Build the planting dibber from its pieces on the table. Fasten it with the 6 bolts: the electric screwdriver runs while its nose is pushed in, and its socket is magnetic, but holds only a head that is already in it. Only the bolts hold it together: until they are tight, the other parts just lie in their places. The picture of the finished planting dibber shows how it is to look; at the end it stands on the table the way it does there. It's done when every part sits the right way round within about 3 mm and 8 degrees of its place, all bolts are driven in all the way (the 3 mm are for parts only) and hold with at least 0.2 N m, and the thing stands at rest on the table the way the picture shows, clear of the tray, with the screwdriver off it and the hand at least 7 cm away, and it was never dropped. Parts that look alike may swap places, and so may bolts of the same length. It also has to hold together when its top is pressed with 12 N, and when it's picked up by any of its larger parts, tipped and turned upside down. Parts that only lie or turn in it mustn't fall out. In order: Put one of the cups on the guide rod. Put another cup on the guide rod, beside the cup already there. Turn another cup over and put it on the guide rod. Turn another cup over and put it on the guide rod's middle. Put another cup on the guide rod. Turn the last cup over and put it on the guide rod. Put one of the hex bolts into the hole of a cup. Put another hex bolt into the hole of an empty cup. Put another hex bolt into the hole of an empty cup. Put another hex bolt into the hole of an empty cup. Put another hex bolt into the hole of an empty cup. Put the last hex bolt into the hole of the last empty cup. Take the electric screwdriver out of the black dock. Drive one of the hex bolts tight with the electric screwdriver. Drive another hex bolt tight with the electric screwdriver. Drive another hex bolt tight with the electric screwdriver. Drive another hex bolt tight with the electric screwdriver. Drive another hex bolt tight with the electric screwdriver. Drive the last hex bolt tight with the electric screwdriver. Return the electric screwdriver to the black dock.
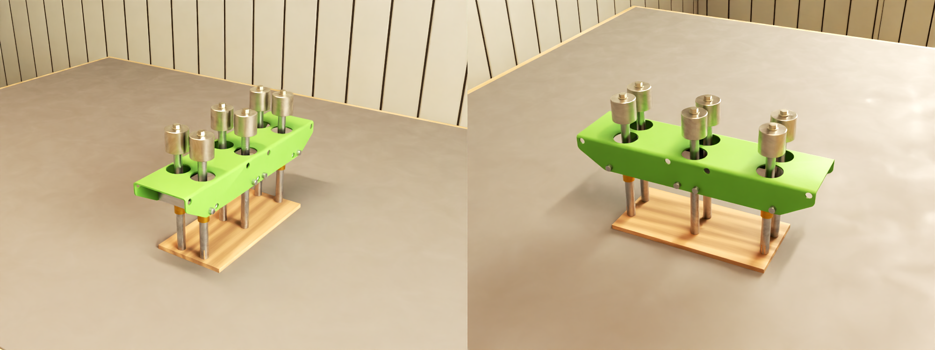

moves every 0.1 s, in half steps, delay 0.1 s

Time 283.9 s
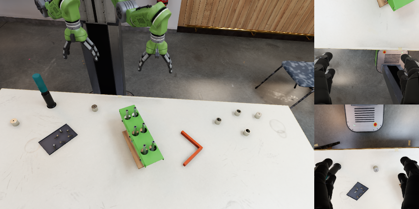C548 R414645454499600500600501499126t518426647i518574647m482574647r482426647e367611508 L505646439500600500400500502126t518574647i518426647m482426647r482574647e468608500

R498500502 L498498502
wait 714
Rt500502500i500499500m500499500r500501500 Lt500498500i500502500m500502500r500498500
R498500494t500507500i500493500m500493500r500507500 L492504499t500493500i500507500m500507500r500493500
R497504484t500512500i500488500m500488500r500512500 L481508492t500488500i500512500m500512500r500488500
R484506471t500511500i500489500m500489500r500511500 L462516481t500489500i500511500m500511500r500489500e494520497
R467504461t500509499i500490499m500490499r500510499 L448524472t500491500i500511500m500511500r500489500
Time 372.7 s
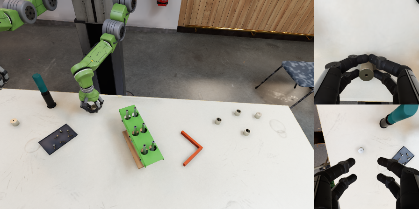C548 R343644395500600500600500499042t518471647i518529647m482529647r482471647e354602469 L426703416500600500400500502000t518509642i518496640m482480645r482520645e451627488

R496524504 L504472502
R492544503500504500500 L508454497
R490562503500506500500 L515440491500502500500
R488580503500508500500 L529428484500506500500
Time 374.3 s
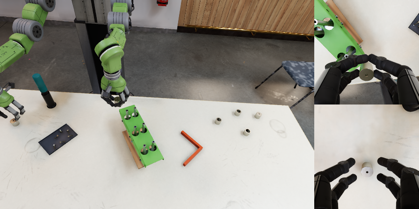C548 R336696396500600501598500482042t518471647i518529647m482529647r482471647e352626471 L466657389499600499402499520000t518509642i518496640m482480645r482520645e463607466

L540494475498502498500
L521512486
L506516496
L500512502
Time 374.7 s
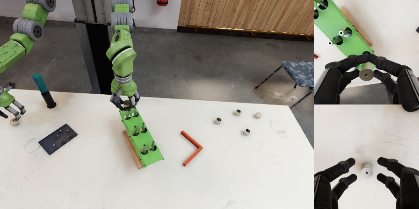C548 R337696396500600500598500482042t518471647i518529647m482529647r482471647e352625471 L475656383499600499403499522000t518509642i518496640m482480645r482520645e467604459

hold
hold
hold
hold
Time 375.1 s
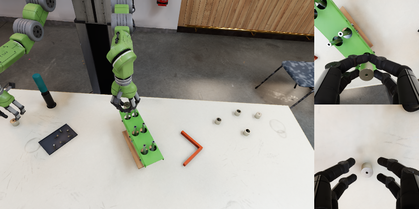C548 R336696396500600500598500482042t518471647i518529647m482529647r482471647e352625471 L476657383500600499403500522000t518509642i518496640m482480645r482520645e467605459

hold
hold
hold
hold
R500498502
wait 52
L498500502
R500504500 L498506502
R500512500 L498512502
R500522500 L498520502
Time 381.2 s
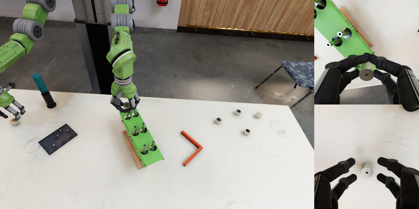C548 R336696396500600500598500482042t518471647i518529647m482529647r482471647e352625471 L475658383500600499402500522000t518509642i518496640m482480645r482520645e467606459

R500526502498500502500 L498526502
R498522502 L498524502
R498514504t500504500i500497500m500497500r500503500 L498518504
R500506504t500509500i500491500m500491500r500509500 L498514504
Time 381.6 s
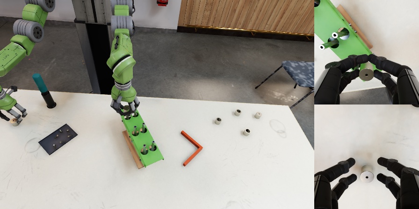C548 R336702395499600500598501482042t518471647i518529647m482529647r482471647e352626471 L475663383500600499402500522000t518509642i518496640m482480645r482520645e466608460

R500502504t500512500i500488500m500488500r500512500 L498510502
Rt500511500i500488500m500488500r500512500 L500504502
Rt500502499i500497499m500496499r500504499
Rt500504497i500492496m500488495r500511495
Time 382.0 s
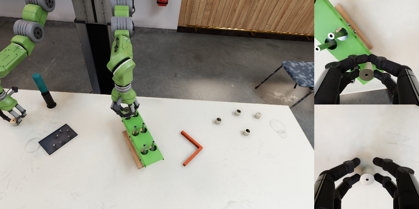C548 R336702395499600500598501482020t518483647i518518647m482522648r482479647e352627471 L475666383500600499403500522000t518509642i518496640m482480645r482520645e466609460

Rt500510494i500484492m500478490r500521490
Rt500513494i500481491m500474489r500524489
Rt500509496i500487494m500475489r500524489
R500498502t500504498i500494497
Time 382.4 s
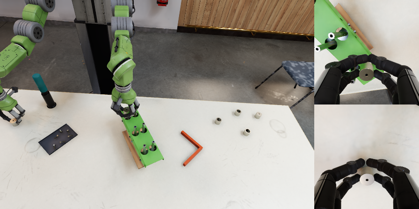C548 R336703395499600500598501482000t518492642i518505640m482521646r482480646e352627471 L475666383500600499403500522000t518509642i518496640m482480645r482520645e466609460

hold
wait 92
Lt500498499i500503499m500522491r500478491
Lt500504501i500495502m500513495r500487495
Lt500514504i500482506m500499500r500501500
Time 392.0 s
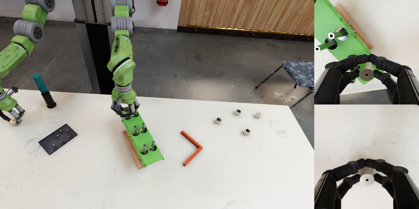C548 R336703395499600500598501482000t518492642i518504640m482521646r482480646e352627471 L475666383500600499403500522000t518509642i518496640m482480645r482520645e466609460

Lt500519504i500476506m500492501r500508501
Lt500515503i500480504m500491501r500509501
Li500488502m500491501r500508501
Lt500503501i500495501m500496501r500504501
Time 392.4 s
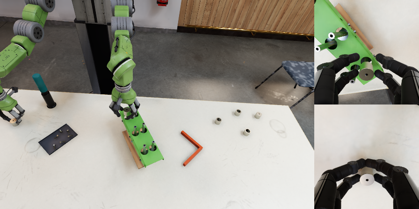C548 R336703395499600500598501482000t518492642i518504640m482521646r482480646e352627471 L475666383500600499403500522034t518526646i518476646m482474646r482526646e466609460

Lm500499500r500501500
R500494502 L500496502m500501500r500499500
R500484502 L500486502
R500472502500504500500 L500474502
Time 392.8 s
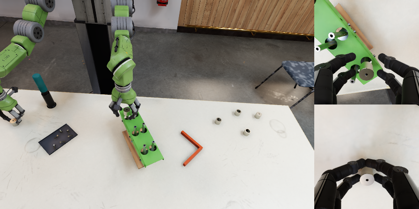C548 R336703395499600500598501482000t518492642i518504640m482521646r482480646e352627471 L475666383500600499403500522042t518529647i518471647m482470647r482530647e466609460

R502458504500516500500 L502466502
R508448503500532498500 L508462503
R518446504500546498500 L522458502
R532448503500558500500 L538460503e517484487
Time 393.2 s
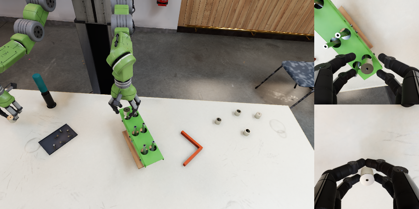C548 R337695396499600500595501470000t518492642i518504640m482521646r482480646e352626472 L475659383500600499403500522042t518529647i518471647m482471647r482529647e467606459

R546454502500568500500 L554468502
R554458500502572500500 L562480503
R552464500502566500500 L570494502502500500500
R544470500500554500500 L575504504
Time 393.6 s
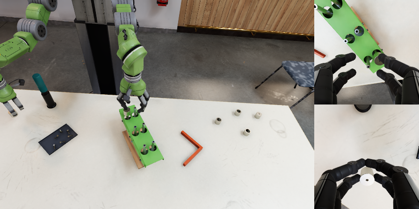C548 R346685396499600500571501430000t518492642i518504640m482521646r482480646e356626474 L486653383499600499402500522042t518529647i518471647m482471647r482529647e471603458

R530476501500532498500 L577512504
R518480501500516498500 L577520506
R508488501 L568524502
L558522499500500498500
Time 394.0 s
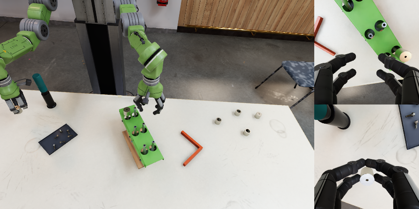C548 R353680396499600500549500413000t518492642i518504640m482521646r482480646e358625473 L502656383499600500403499522042t518529647i518471647m482471647r482529647e479602456

L542514499
L526506500
L510500503
R498498502
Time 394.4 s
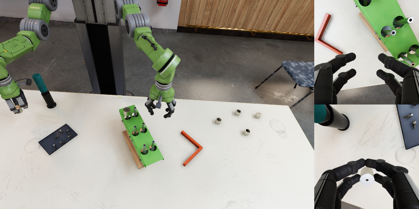C548 R353679395499600500549500413000t518492642i518504640m482521646r482480646e358625473 L512660382499600500403499522042t518529647i518471647m482471647r482529647e484601453

hold
L498498502
hold
hold
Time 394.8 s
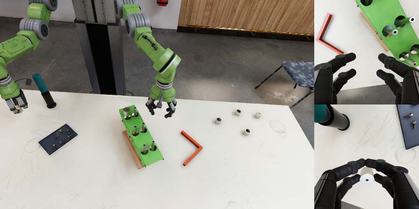C548 R353679395500600500549500413000t518492642i518504640m482521646r482480646e358625473 L513659382500600500403500522042t518529647i518471647m482471647r482529647e484602454

hold
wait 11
B500503500
B501510500
B501519500
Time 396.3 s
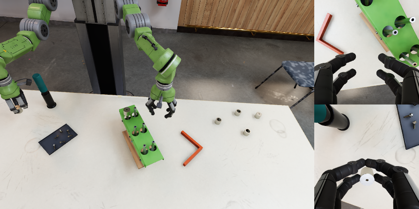C548 R353680395500600500549500413000t518492642i518504640m482521646r482480646e359625473 L513659382500600500403500522042t518529647i518471647m482471647r482529647e484602454

B502527500
B502536500
B503543500
B503550500
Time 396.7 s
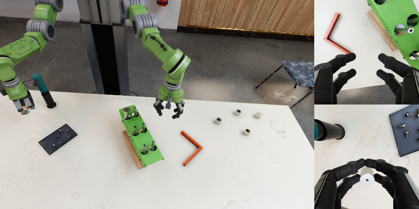C548 R364680395500600500549500413000t518492642i518504640m482521646r482480646e370625472 L523659381500600500403500522042t518529647i518471647m482471647r482529647e495602453

B503555500
B503558500
B503560500
B504562500
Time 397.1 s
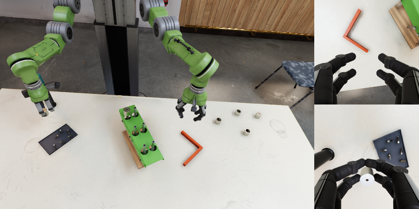C548 R387680393500600500549500413000t518492642i518504640m482521646r482480646e392625471 L546659380500600500403500522042t518529647i518471647m482471647r482529647e518602451

B504562500
B504560500
B503557500
B503553500
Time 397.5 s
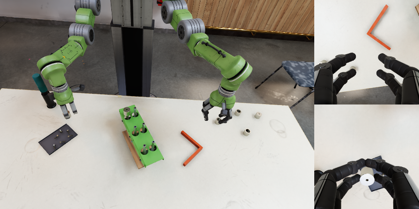C548 R414679391499600500549500413000t518492642i518504640m482521646r482480646e419625469 L573660378500600500403500522042t518529647i518471647m482471647r482529647e544602449

B503547500
B502540500
B502533500
B501525500
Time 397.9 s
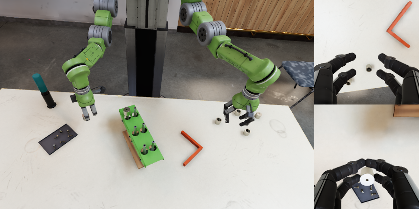C548 R434679390499600500549500413000t518492642i518504640m482521646r482480646e439625467 L594660376500600500403500522042t518529647i518471647m482471647r482529647e565602448

B501516500
hold
hold
hold
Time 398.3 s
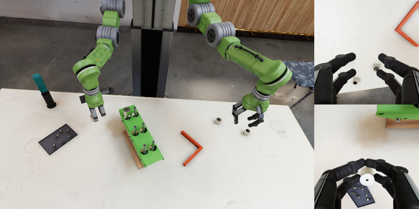C548 R442679389499600500549500413000t518492642i518504640m482521646r482480646e447625467 L602660376499600500403500522042t518529647i518471647m482471647r482529647e572602447

hold
hold
hold
hold
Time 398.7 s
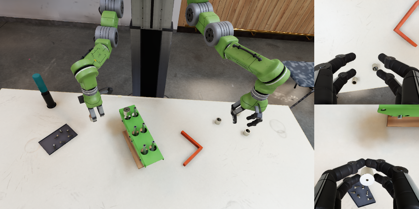C548 R441680389500600500549500413000t518492642i518504640m482521646r482480646e446625467 L600659376500600500403500522042t518529647i518471647m482471647r482529647e572602447

hold
hold
hold
hold
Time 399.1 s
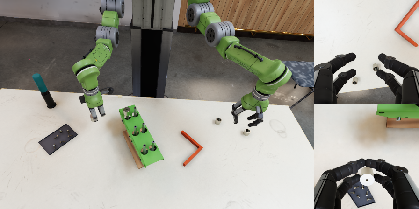C548 R441679389499600500549500413000t518492642i518504640m482521646r482480646e447625467 L601660376500600500403500522042t518529647i518471647m482471647r482529647e572602447

hold
hold
hold
hold
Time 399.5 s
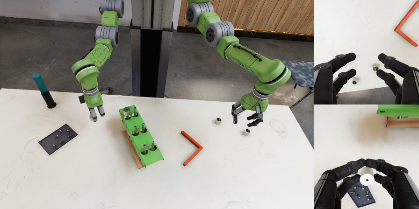C548 R441679389500600500549500413000t518492642i518504640m482521646r482480646e446625467 L601659376500600500403500522042t518529647i518471647m482471647r482529647e572602447

hold
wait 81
R500498502 L498498504
R508492503 L497506508
R520484504 L495514516500504500500
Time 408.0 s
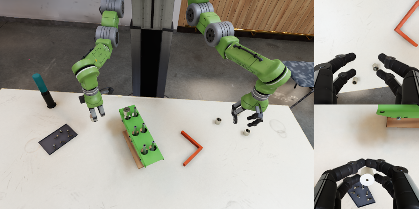C548 R441679389500600500549500413000t518492642i518504640m482521646r482480646e446625467 L601660376500600500403500522042t518529647i518471647m482471647r482529647e572602447

R535468505 L492526529500512500500
R545450504 L489536539500520500500
R553432508 L486550549500530500500
R559424509 L483560558500538500500
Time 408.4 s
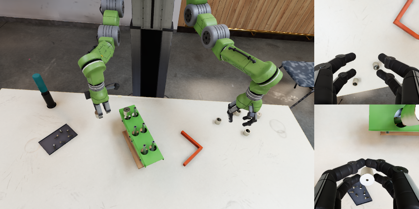C548 R449671389499600500549500413000t518492642i518504640m482521646r482480646e449624467 L599666382500600500406500533042t518529647i518471647m482471647r482529647e570607452

R567418510 L479568562500542500500
R571422510 L479570564500542500500
R575434508e529454490 L481572562500534500500
R577444508 L483574560500524500500e480552552
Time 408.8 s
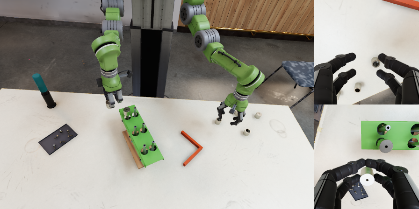C548 R464655391499600499549500413000t518492642i518504640m482521646r482480646e454617466 L595681395500600500420500559042t518529647i518471647m482471647r482529647e566619464

R573458508e530458494 L484566548500512500500
R569476508 L487556535500504500500e488532529
R563486505e525480492 L494534519
R552506504 L497526510
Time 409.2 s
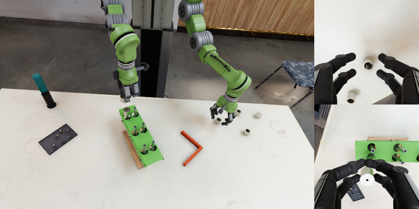C548 R480648393499600500549500413000t518492642i518504640m482521646r482480646e460609465 L593695404500600500425500566042t518529647i518471647m482471647r482529647e562627474

R542520502 L498508500
R533540507
R518536504 L498498502
R504528504
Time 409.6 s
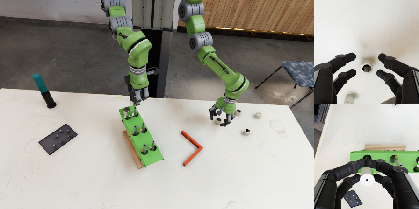C548 R489654393499600500549501413000t518492642i518504640m482521646r482480646e464611464 L593697404500600500425500566042t518529647i518471647m482471647r482529647e562629475

R498514502
hold
hold
hold
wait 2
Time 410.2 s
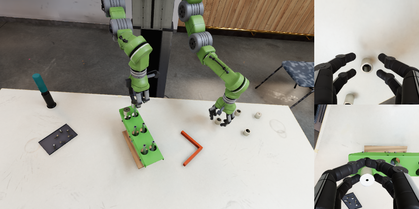C548 R489656393500600500549500413000t518492642i518504640m482521646r482480646e464613464 L593697404500600500425500566042t518529647i518471647m482471647r482529647e562629475

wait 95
R498500502 L498500502
R498506502 L498506502
R498512502 L498512504
R498522502 L498520504
R498528502 L498526504
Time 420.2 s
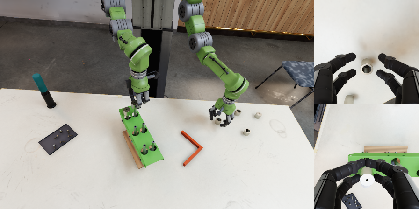C548 R489658393500600500549500413000t518492642i518504640m482521646r482480646e464614464 L593698404500600500425500566042t518529647i518471647m482471647r482529647e562629475

R498526502 L498520502500500500500
R498522502 L498512500t500496500i500503500m500504500r500497500
R498516502 Lt500491500i500509500m500509500r500491500
R498510500 Lt500488500i500512500m500512500r500488500
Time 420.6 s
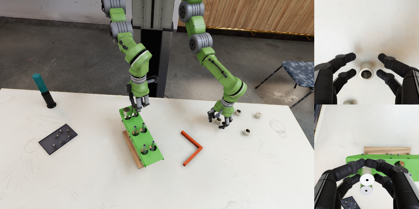C548 R489664393499600500549501413000t518492642i518504640m482521646r482480646e464617465 L593703405499600500425500566041t518529647i518472647m482471647r482528647e562630474

R496504502 Lt500489500i500512500m500512500r500488500
Lt500497499i500504499m500505499r500495499
Lt500495497i500509496m500513495r500487495
L498500502t500490495i500516492m500522490r500478490
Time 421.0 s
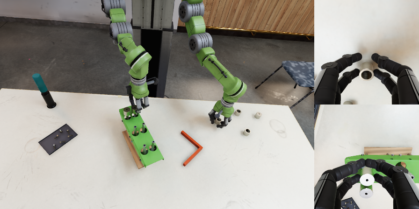C548 R489666393500600500549500413000t518492642i518504640m482521646r482480646e464618465 L592703405500600500425500566016t518516647i518484647m482479648r482521648e562630474

Lt500487494i500519490m500526488r500475488
Li500513493
Lt500496498i500506497
Lt500496498
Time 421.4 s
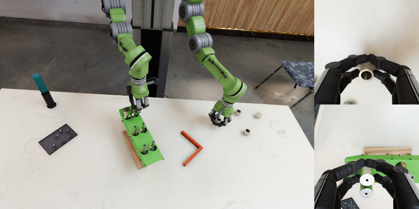C548 R489666393499600500549500413000t518492642i518504640m482520646r482480646e464618465 L592703405500600500425500566000t518508642i518496640m482480647r482520646e562630474

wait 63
R500498502
R502496504
hold
R500498502
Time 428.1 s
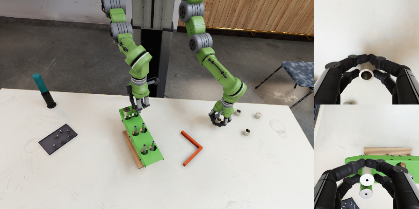C548 R489665393500600500549500413000t518492642i518504640m482520646r482480646e464618465 L592703405499600500425500566000t518508642i518496640m482480647r482520646e562630474

hold
R500498502
hold
hold
hold
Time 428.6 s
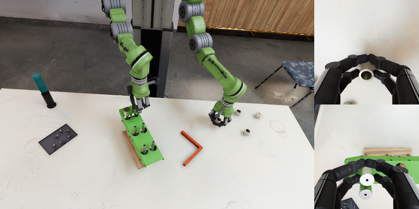C548 R490665393500600500549500413000t518492642i518504640m482520646r482480646e464618465 L592703405499600500425500566000t518508642i518496640m482480647r482520646e562630474

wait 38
R496496502
R494496502
R494496504
hold
R498498502
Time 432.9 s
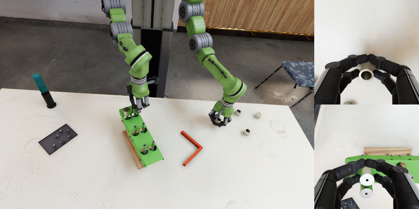C548 R489665393500600500549500413000t518492642i518504640m482520646r482480646e464618465 L592703405499600500425500566000t518508642i518496640m482480647r482520646e562630474

R498500502
R498500502
hold
hold
hold
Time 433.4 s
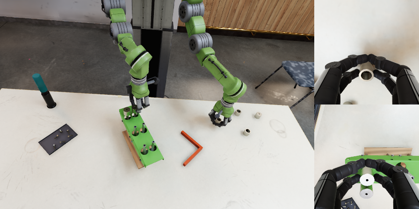C548 R489665393500600500549500413000t518492642i518504640m482520646r482480646e464618465 L592703405499600500425500566000t518508642i518496640m482480647r482520646e562630474

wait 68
Rt500503499i500496498m500477490r500522490
Rt500496502i500504502m500486495r500513495
Rt500485504i500517505m500500499r500499499
Rt500480504i500524506m500508500r500492500
Rt500484503m500509500r500491501
Ri500512502m500508500r500491501
Rm500504501r500496501
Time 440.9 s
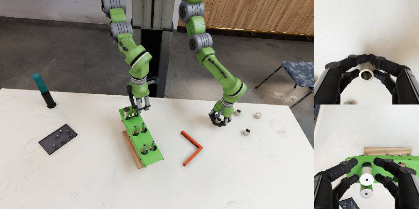C548 R489665393500600500549500413035t518474646i518524646m482526646r482474646e464618465 L592703405499600500425500566000t518508642i518496640m482480647r482520646e562630474

Rm500501500r500499500
R498496502r500501500 L498494502
R498486504m500499500 L496484502
R498474504500498500500 L494474502
